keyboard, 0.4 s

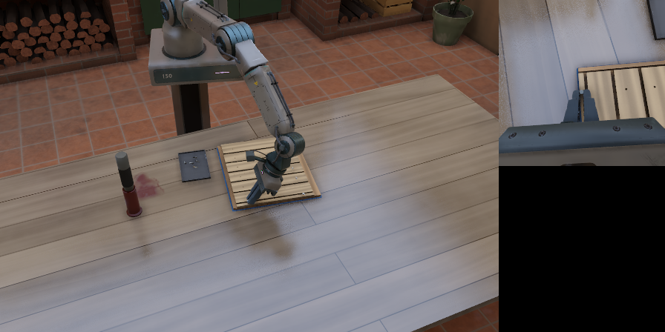R 3 1061 1042, -49 87 -10, -21 0 98, 5. Base. Camera 1097, 0 66 75, 100 0 0

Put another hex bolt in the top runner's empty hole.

> d1 f3 w1 x2
